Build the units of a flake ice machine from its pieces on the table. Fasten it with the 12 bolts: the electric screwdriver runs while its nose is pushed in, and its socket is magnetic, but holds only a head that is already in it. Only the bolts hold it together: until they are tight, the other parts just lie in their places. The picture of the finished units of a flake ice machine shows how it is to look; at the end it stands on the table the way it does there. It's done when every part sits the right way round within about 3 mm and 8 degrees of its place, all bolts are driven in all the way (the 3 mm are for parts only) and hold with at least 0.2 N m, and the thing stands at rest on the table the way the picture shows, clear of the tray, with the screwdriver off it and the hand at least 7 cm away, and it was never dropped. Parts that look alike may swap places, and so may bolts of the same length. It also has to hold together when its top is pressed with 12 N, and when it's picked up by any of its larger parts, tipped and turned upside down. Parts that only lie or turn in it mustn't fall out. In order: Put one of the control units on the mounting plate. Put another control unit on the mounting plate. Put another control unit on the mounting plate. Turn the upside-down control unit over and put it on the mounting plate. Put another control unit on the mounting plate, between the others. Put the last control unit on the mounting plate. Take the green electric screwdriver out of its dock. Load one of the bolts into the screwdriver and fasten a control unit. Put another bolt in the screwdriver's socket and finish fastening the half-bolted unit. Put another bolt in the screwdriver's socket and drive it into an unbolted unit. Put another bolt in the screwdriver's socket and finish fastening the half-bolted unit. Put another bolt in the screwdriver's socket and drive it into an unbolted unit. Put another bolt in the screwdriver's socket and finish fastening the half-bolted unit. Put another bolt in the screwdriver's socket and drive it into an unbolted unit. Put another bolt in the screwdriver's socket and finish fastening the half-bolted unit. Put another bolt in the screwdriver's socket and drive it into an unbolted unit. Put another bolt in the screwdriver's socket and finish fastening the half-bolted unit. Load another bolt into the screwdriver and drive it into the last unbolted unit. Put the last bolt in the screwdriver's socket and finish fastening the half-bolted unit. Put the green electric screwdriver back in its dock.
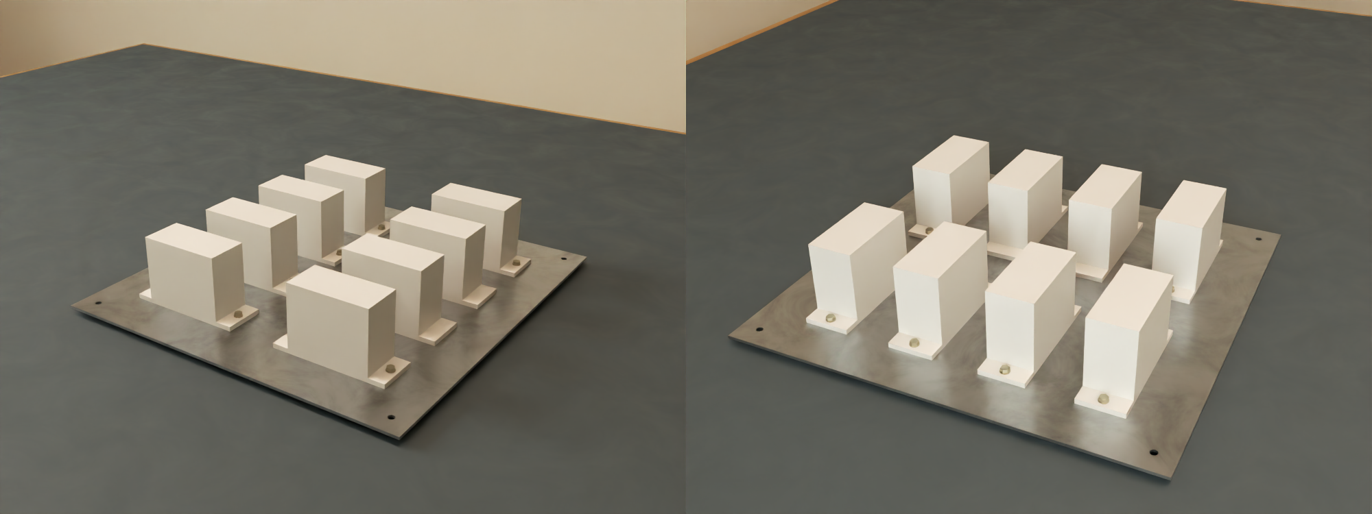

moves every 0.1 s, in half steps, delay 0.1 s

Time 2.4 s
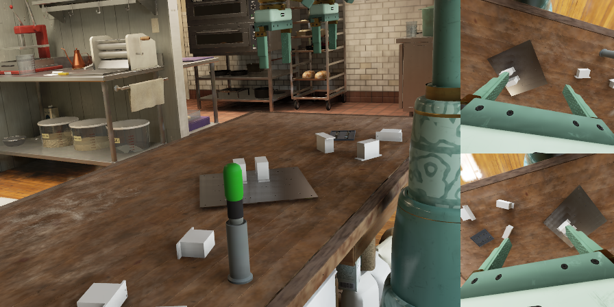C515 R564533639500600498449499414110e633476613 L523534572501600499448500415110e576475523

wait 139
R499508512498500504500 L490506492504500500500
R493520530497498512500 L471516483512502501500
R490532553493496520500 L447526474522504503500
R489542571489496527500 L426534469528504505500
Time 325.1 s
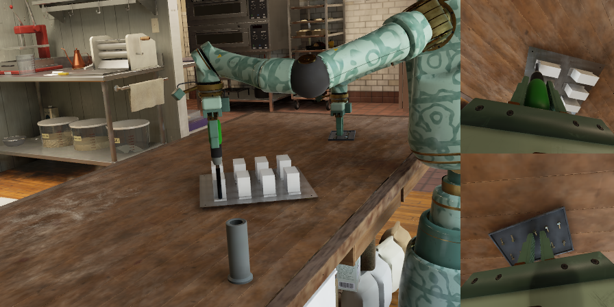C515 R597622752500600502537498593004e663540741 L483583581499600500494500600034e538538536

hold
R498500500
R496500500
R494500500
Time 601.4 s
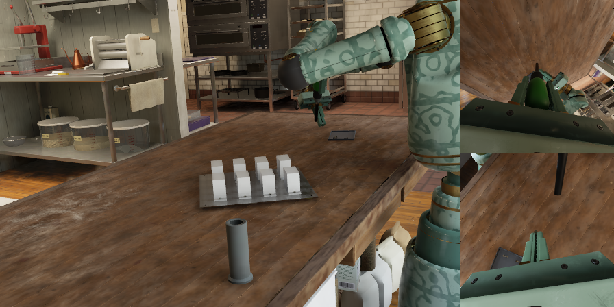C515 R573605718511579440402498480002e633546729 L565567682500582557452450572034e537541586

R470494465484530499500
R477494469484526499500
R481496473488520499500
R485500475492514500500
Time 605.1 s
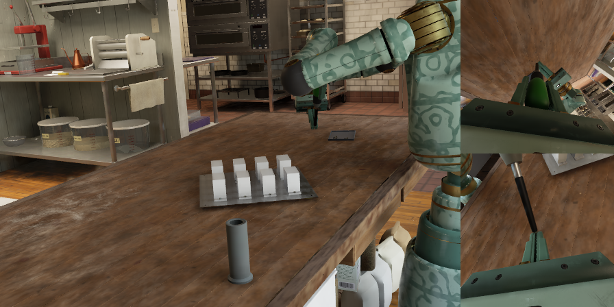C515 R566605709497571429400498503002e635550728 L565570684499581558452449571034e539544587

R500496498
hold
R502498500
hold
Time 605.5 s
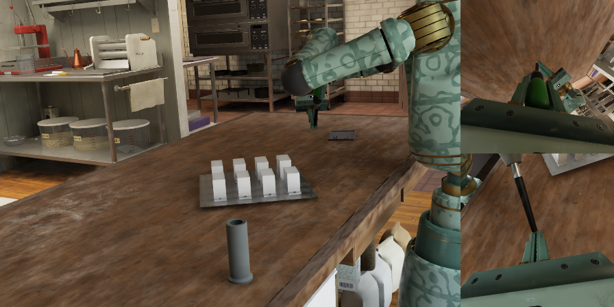C515 R566605709497571429400498502002e635550728 L565570684499581558452448571034e539544587

hold
L500500500
L500504504
L500506508
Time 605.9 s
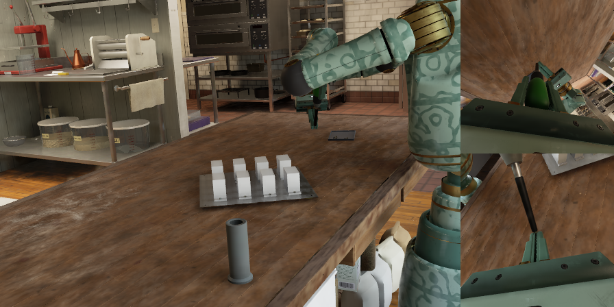C515 R566605709497571430400498503002e635550728 L565570685499581558452449571034e539544587

L500508508
L500508506
L500508504
hold
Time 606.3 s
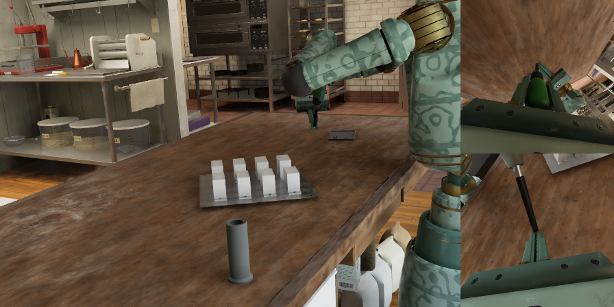C515 R566605710497571430400498503002e635550728 L565571686499581559452448571033e539544588

L500506502500500500500
L500502500
L502500498
L502496496
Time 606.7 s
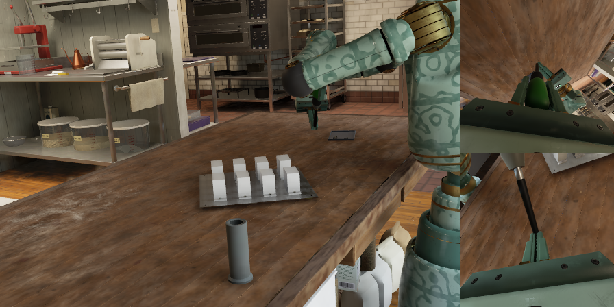C515 R566605709497571430400498503002e635550728 L565571686500581559451449571034e539545587

L502496496
hold
L500498498
hold
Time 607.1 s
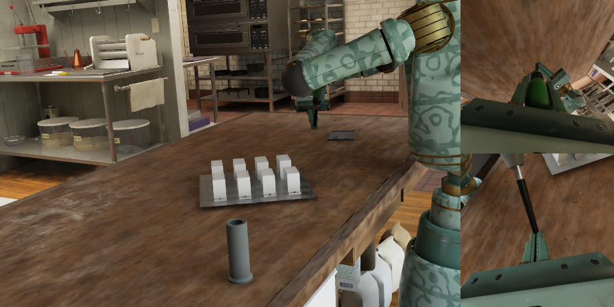C515 R566605709497571429400498503002e635550728 L565571685499581559452448571034e539544587

hold
L502500500
hold
hold
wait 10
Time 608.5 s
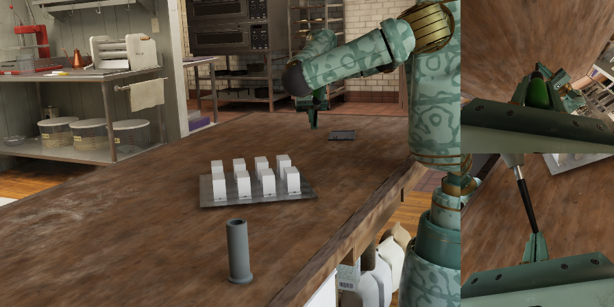C515 R566605709497571429400498503001e635550728 L565571685499581559452448571034e539544587

hold
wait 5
R500498498500500500514
hold
L502498500
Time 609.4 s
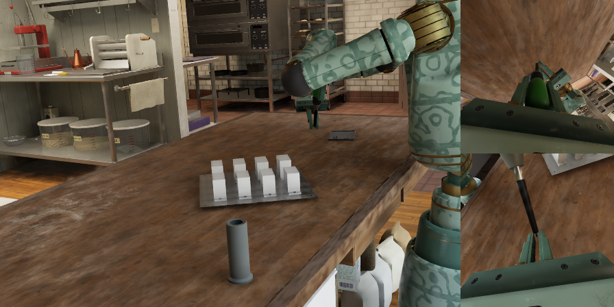C515 R566605709497571429400498503015e635550728 L565571685499581558452449571034e539544587

hold
L502494498
hold
L500494498
L500494498
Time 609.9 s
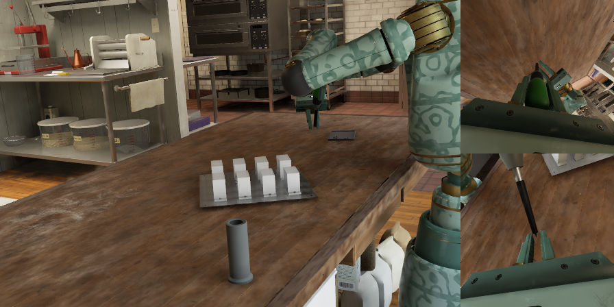C515 R566605709497571429400498502015e635550728 L565571685499581558452449571034e539544587

R502496504 L502490494
R503482518 L503476484
R506468534502498500500 L503460472500502500500
R514472539508490500500 L500444454494506500500
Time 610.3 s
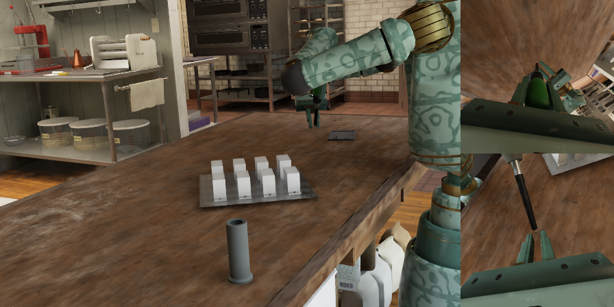C515 R566603711497571429400498502015e635549728 L565569683499581559451449571034e538543586

R520486537514482501500 L495434438488510501500
R522496533520474501500 L485432427482514503500
R523500529524472503495 L476438419480516503500
R521502525524470503500 L470446413478518503500
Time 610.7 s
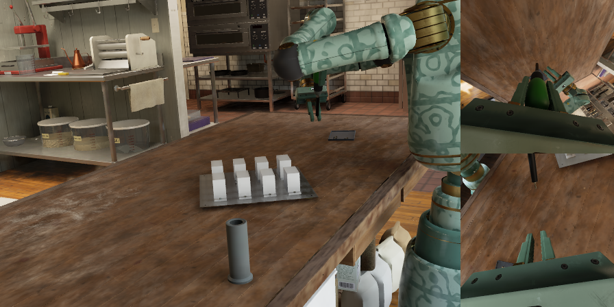C515 R569600719504577436401497490015e633544730 L564556671502586552457454578034e533531579

R523504527522470505500 L467454405476518503500
R521504527522470507500 L463466402476516505500
R523508527522472507500 L461478400478516505500
R521508525522472509500 L455488402478516505500e501480434
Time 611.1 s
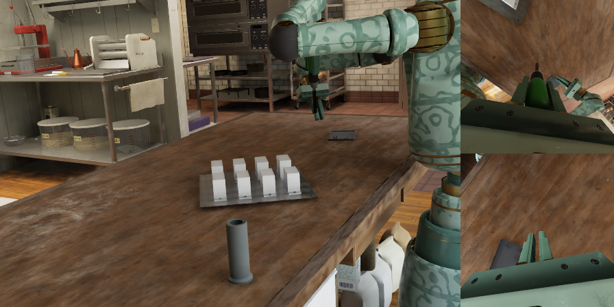C515 R574601725513587452405497469009e635542731 L557547652506593536469467589034e530518566

R521510525522470509500 L449498404476516505500
R519508525521470511500 L446510408476516507500
R519508525519470511500 L444522411476516507500
R519510523519472513500 L446540416478514507500
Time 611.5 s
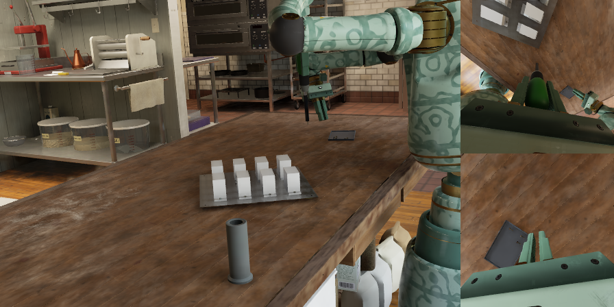C515 R578603732515595472416498446009e642543735 L545547629504598518482483597034e532515549

R517512521519472515500 L448558426478514509500
R517510521519472515500 L457574444478512509500
R517510521517470515500 L466580462482510507500
R515512521515470517500 L477580481490506504500
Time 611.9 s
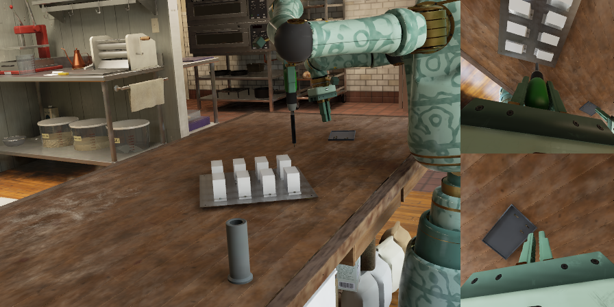C515 R581605736510599487428498431009e648545736 L536559616500600504491496600034e533519543

R513514519515470517500 L486572495
R513514519515472519500 L494558504
R513516517513472519500 L500542508
R513518515511472520500 L502522506
